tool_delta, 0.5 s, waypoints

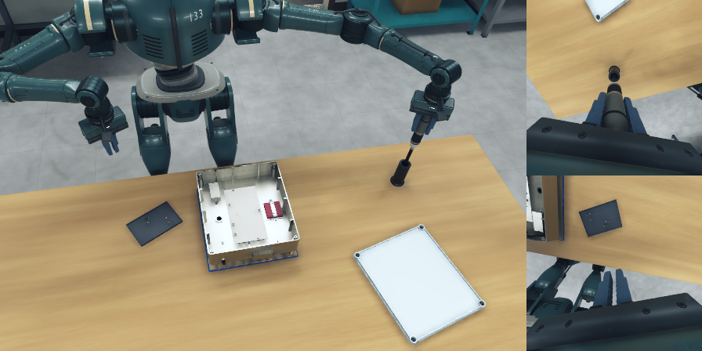R -381 954 828, 0 100 0, -80 0 -59, 8. L 519 955 945, 1 100 0, -95 0 31, 30. Base. Camera 1978, 3 79 62, 100 -4 0

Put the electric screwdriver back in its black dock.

R500500500500500500501 L502500563500500500470
